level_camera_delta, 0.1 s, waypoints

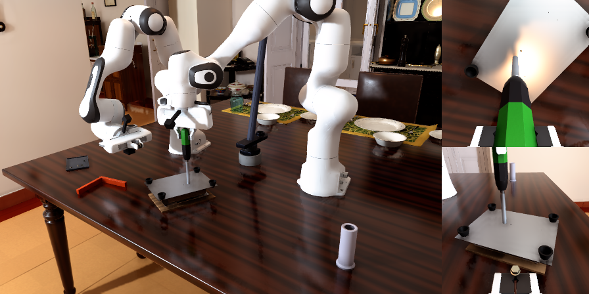R -333 478 1331, 75 10 -65, -66 0 -76, 2. L -132 398 1199, 0 100 -3, -90 1 43, 28. Camera 632, -1 35 94, 100 2 0

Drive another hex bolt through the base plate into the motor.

R500500500500500500498 L501504500500501500472
